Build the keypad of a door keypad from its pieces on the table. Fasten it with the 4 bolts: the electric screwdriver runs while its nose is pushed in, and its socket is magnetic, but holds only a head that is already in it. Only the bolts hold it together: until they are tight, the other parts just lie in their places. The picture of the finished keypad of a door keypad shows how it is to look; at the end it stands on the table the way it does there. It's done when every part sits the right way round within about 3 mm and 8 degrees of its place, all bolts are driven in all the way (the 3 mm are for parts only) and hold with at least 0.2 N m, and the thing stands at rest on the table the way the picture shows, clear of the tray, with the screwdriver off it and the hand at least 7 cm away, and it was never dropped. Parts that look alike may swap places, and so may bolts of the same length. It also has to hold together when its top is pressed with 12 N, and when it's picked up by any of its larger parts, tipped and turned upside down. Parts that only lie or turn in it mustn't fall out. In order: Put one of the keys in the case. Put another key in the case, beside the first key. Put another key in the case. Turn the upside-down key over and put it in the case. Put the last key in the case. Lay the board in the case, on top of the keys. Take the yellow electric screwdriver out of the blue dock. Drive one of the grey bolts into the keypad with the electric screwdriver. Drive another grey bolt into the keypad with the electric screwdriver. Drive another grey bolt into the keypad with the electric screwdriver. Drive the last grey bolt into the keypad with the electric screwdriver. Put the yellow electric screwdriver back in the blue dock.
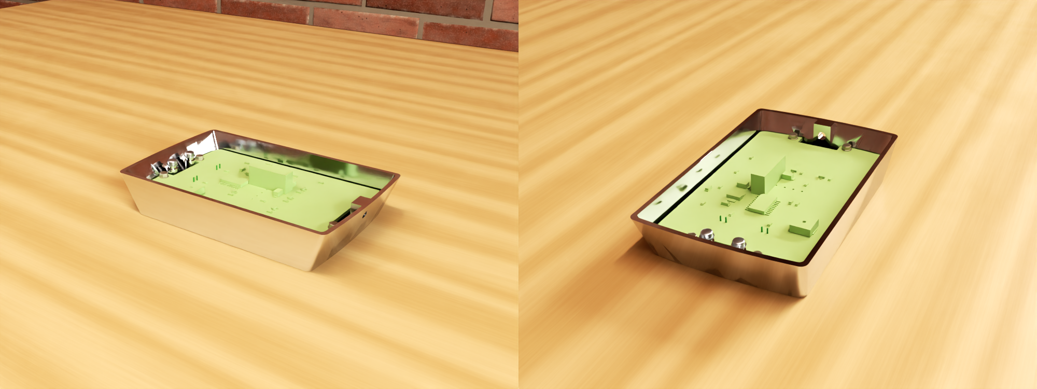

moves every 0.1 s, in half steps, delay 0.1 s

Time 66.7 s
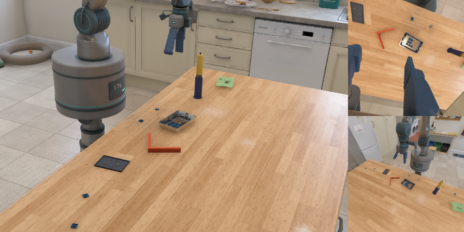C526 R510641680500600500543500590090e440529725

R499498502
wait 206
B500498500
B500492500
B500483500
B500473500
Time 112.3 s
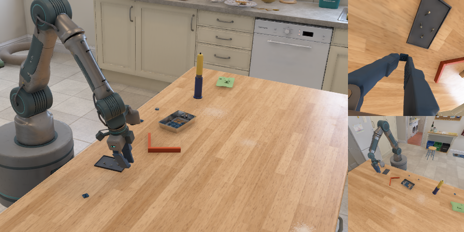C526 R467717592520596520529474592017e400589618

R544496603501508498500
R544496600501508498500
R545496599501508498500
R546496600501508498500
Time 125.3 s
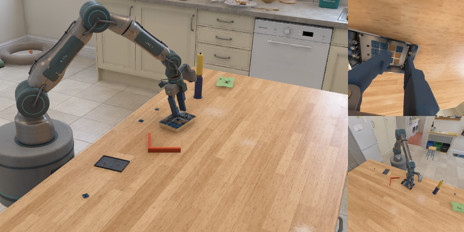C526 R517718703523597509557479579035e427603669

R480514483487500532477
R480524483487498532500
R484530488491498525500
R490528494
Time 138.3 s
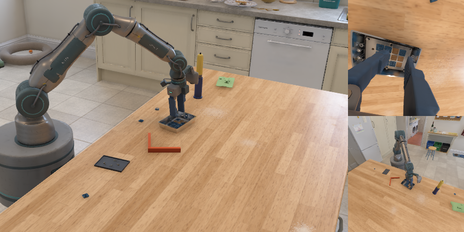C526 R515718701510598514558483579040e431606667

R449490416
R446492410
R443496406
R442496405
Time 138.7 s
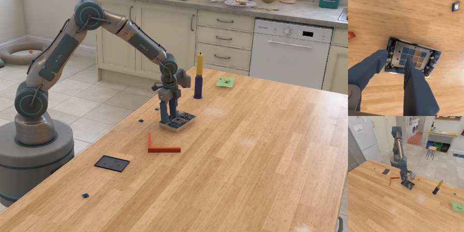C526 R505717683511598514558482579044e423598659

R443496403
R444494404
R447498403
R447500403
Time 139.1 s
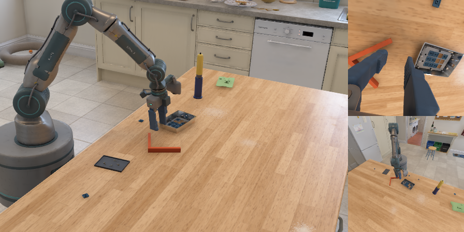C526 R494716663511598515558482579044e415592650

R446500405
R445496407
R444496408
R446498410
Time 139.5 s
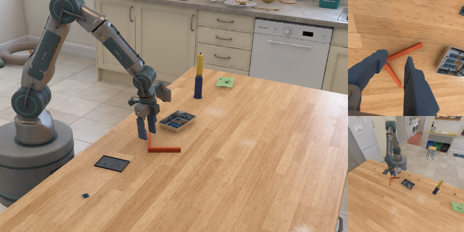C526 R483717644511598515558482579044e408588642

R445502407
R444502404
R443500403
R443498403
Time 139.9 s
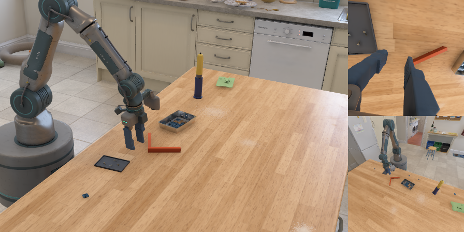C526 R472717625511598515558482579044e402586635

R443498403
R442500405
R442500405
R443498403
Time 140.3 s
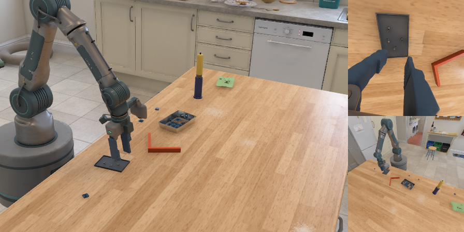C526 R460717605511598515558482579044e396585629

R445498402
R447496403
R446496405
R448496406
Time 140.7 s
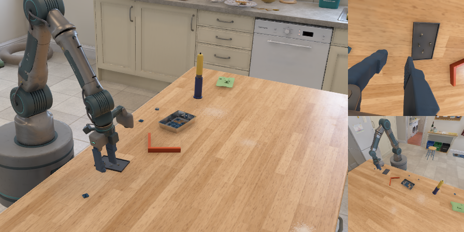C526 R449717585511598515558482579044e393586621

R448498406
R448500409
R454504419
R465506436
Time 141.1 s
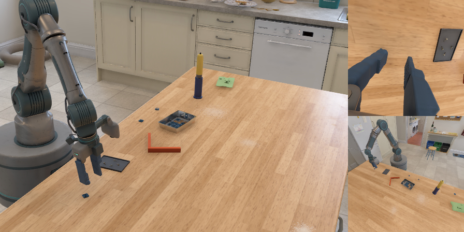C526 R439717566511598515558482579044e391588613

R479510458
R489510479
hold
hold
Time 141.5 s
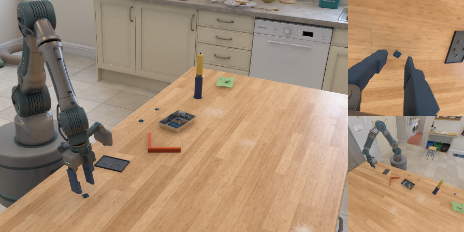C526 R435720558510598515558482579044e391590607

R499498502
hold
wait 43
R499498502500502500492
R500502496498514496500
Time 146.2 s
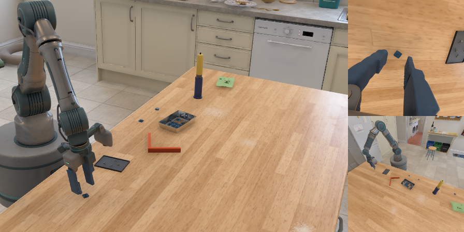C526 R435720558510598514558483579044e391590606

R503510488494528491477
R504518482491542485500
R504524479488552481500
R502522482491542485500
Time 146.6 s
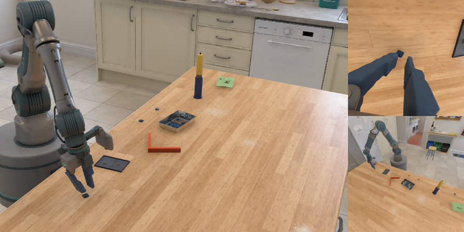C526 R436722555518598509570481569021e390590606

R501518491495522492500
R501514498498508496500
R499512502
R498510503
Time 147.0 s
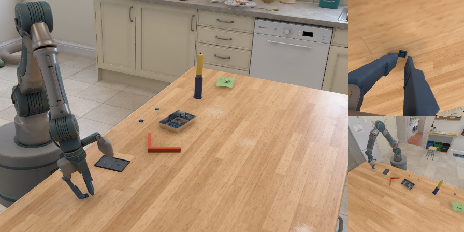C526 R436727553526597501581478554021e389591604

R499510502
R497506501
R496502500
R496500500
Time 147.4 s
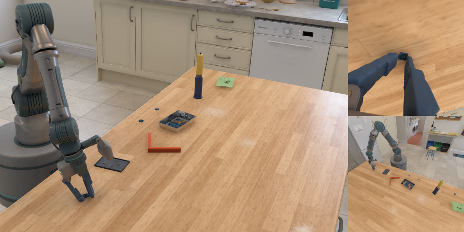C526 R436729553526597500581478554021e390592603

R497502501
R499502502
R499502502
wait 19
R499502502503498495500
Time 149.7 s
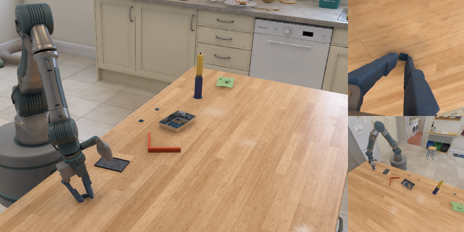C526 R436729552526597500581478554021e390592602

R499502502505498492495
R499502502505498492500
hold
hold
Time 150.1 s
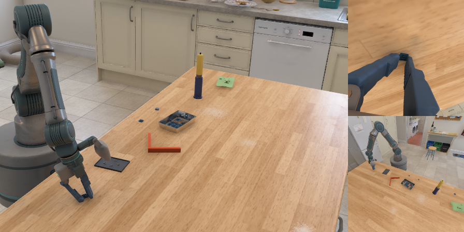C526 R435729552530595503580473554017e389592601

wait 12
R501498503
R502494504
R501486503
R499480502
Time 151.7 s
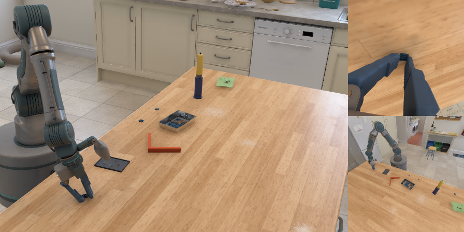C526 R436729552530595504580473554018e389592601

R499474502
R501470506
R504458512
R511452524
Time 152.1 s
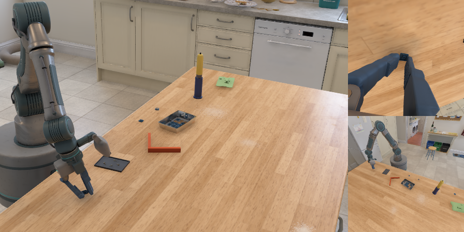C526 R436725552530595504580472554018e387590604

R526458545500498500500
R540474568500494500500
R550490586500494500500
R554498595500494500500
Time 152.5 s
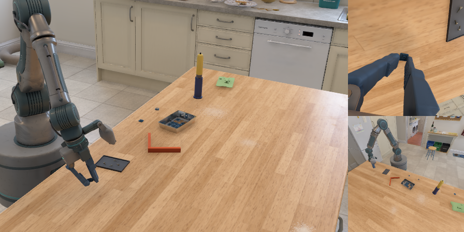C526 R441717561530595504579473555018e386587613

R556500599500492500500
R556498599501492498500
R557496597501492498500
R557496597501494498500
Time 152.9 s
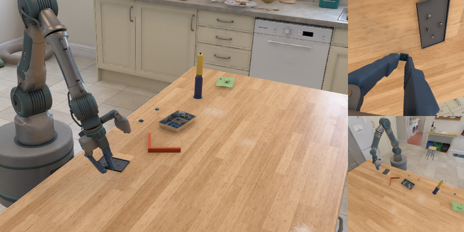C526 R452717580529596505576474559017e388585622

R556496596501494498500
R555494598501492498500
R556494596501492498500
R558496595501492498500
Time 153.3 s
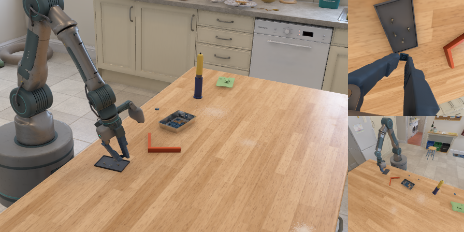C526 R463717600529596506573474563017e391584629

R560498596503494499500
R560500596503494499500
R557498597501492498500
R557496597502492497500
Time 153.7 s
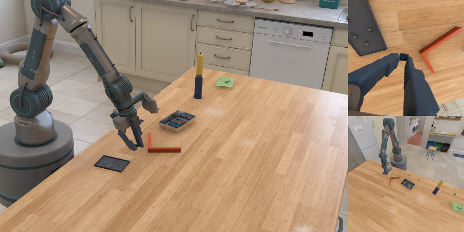C526 R475717620528596507571474566017e397585635

R557496597502492497500
R557498597503492499500
R555496598503494499500
R553494597501494498500
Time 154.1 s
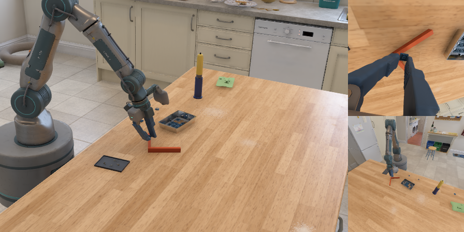C526 R487717640528596509567474570017e403587641

R554496595501492498500
R557500594503492499500
R557502594503494499500
R555500593502494497500
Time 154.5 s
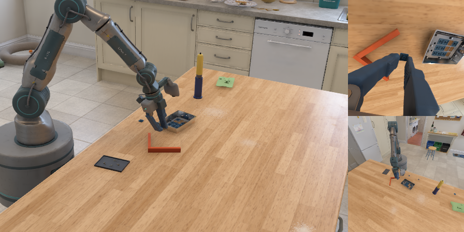C526 R498717660528596510563474573017e411590649

R555498593502492497500
R553498592501492498500
R552498594503492499500
R551498593503494499500
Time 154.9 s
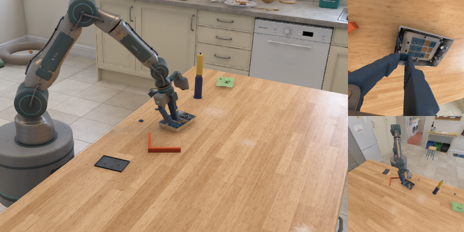C526 R509717680527596511560474576017e419595657

R545500580501494498500
R537506561
R524508536502496497500
R510508518
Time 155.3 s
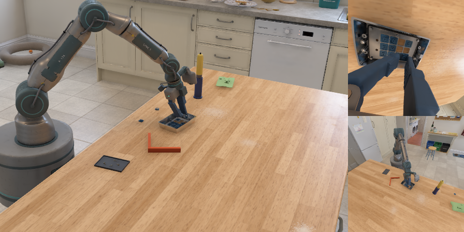C526 R519718696527596512557474578017e427602665

hold
hold
R498498499
hold
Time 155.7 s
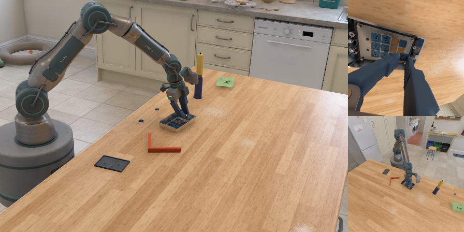C526 R520720699528595514556473578018e428604666

hold
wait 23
R498500499
R499506497499500502500
R499516497498500503500
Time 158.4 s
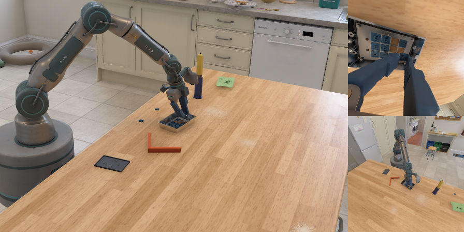C526 R521720699528595514556472578018e428604666

R499526497495502504500
R498526499493502503500
R500522500493500503500
R498514499496500502500
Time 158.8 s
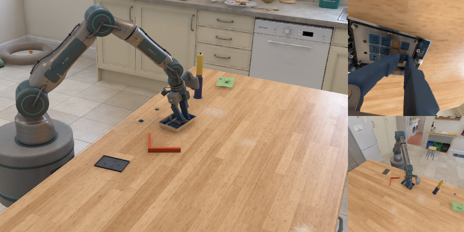C526 R521726699525596510557477579017e431607667

R498508499
hold
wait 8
R497498498
R497498498500500500504
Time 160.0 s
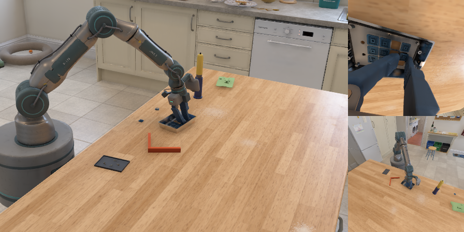C526 R521728699524597509557478579018e433608668

hold
hold
R497494501
R497492501
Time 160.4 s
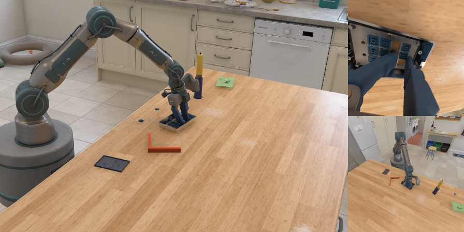C526 R521728698524597509557479579022e433608668

R498486499
R498480499
R499474502
R501470503500500500506
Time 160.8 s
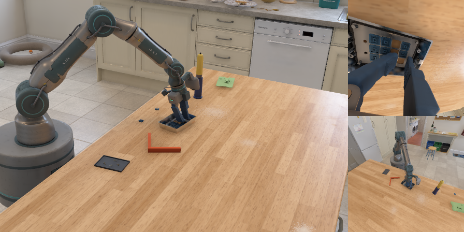C526 R521725698524597509557479579022e432607668

R501468503
R501468503500500500514
R499474502
R499484502
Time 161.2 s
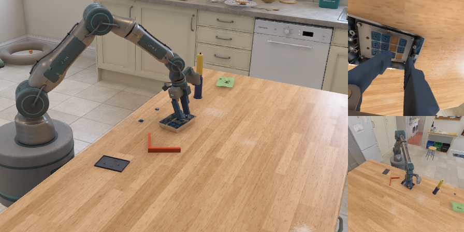C526 R521719699524597509557479579035e430606668

hold
hold
R498496499
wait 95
R493496500500500500504
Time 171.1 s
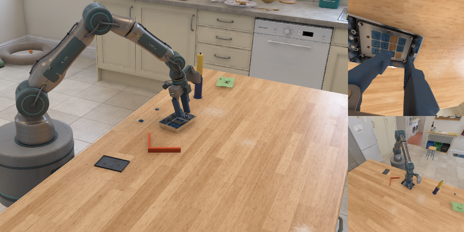C526 R522718699524597509557479579036e430605667

R486494500
R468490502502500501500
R444490503502500504500
R424492505503498507504
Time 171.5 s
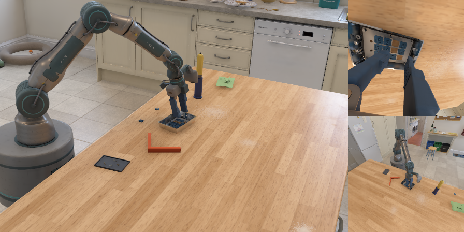C526 R518717700523597509558479579040e428604667

R410494505503498507500
R402496505504498509500
R398496505504498509500
R398496505504498509500
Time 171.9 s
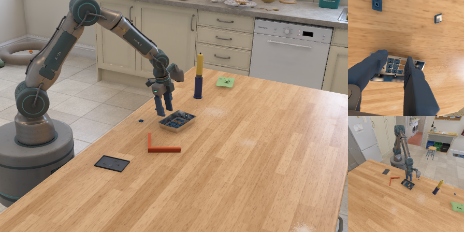C526 R499717701518598512558480579044e418596666

R397496507504498509500
R406498507504498509500
R423504506502498508500
R446508504500500507500
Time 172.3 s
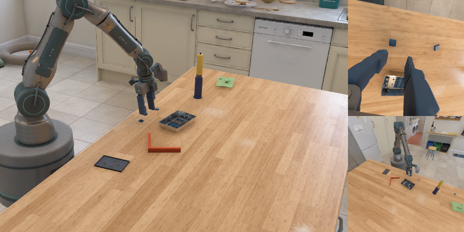C526 R479717702513598514558481580044e407590664

R468510502
R486508500501500503500
hold
hold
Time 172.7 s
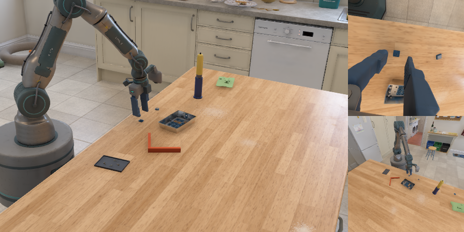C526 R474719702510598514558482579044e405589664

hold
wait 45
R494498499500494500500
R490500496496478502500
R487504494493458503494
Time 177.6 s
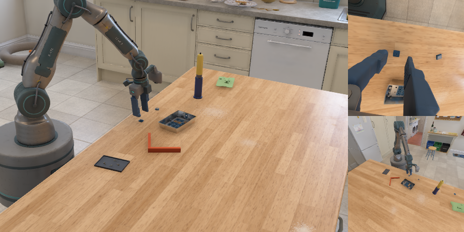C526 R474719702510598514557483580044e405589664

R483506494491436506500
R479506492492422509490
R480506487494418510500
R482506487496418510496
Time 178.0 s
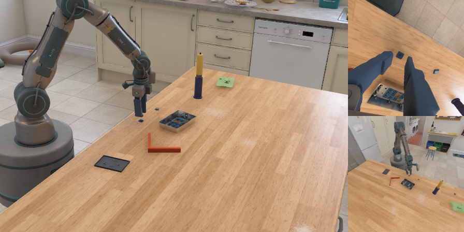C526 R471721701500599511520489597033e408591665

R482506487498418511500
R484506488500418512500
R486506489503418514497
R489508491505418515492
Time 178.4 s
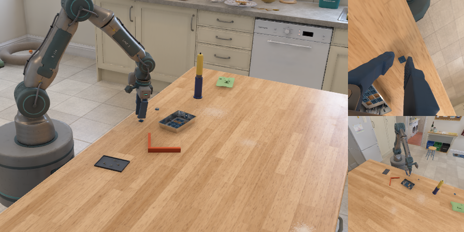C526 R468722698488599506463490592029e412593666

R491508492507422516500
R493510493508436514500
R493512496506460509500
R495512497502482504500
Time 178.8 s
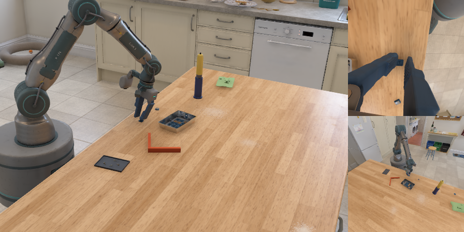C526 R466725697476597500422480559021e418597668

R497512498
R498512499
R498510499
R498506499
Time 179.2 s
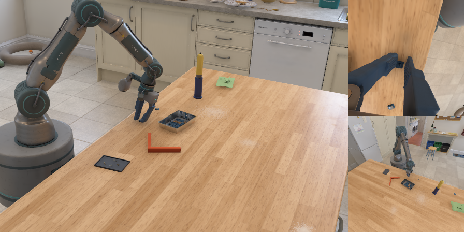C526 R466728696474597499418478552021e420599669

hold
R501500498
R501500498
R501502498
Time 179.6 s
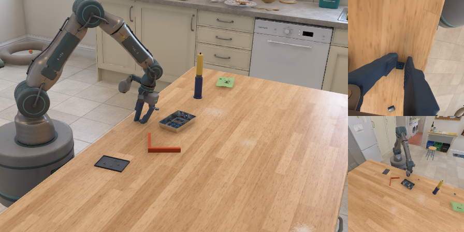C526 R466729696474597499418478553021e421599670

R498502499
R498502499
hold
hold
hold
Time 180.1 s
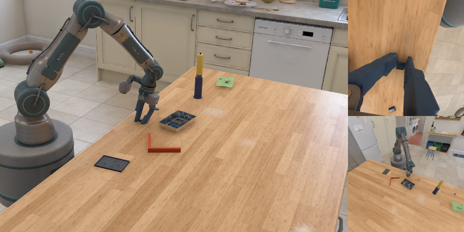C526 R466729696474597500418478553021e421600670

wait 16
R498500499502500504500
R498500499506500509496
R497500498505502508500
hold
R496500500501500503497
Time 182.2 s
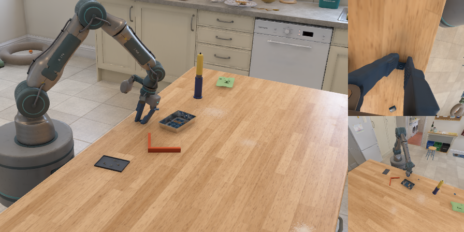C526 R467729696470595502419473552018e423601669

hold
hold
R496500500498500499496
R496500500498500499509
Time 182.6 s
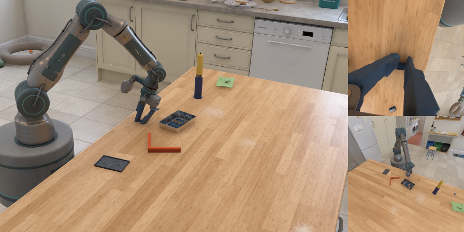C526 R466729696469595503419472552017e424601669

R496500500500500500490
hold
R496500500500500500509
R496500500500500500490
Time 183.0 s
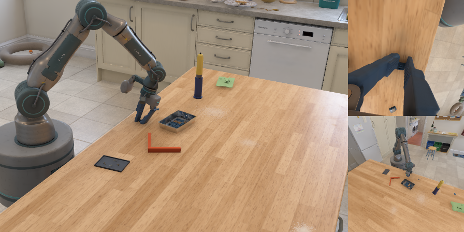C526 R466729696469595503419473552017e424601669

R496500500500500500492
R496500500500500500509
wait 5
R496496500
R496492500
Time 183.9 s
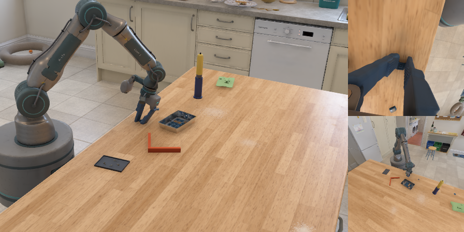C526 R466729696470595503419473553018e423601669

R497484501
R498478499
R498474499
R499472497
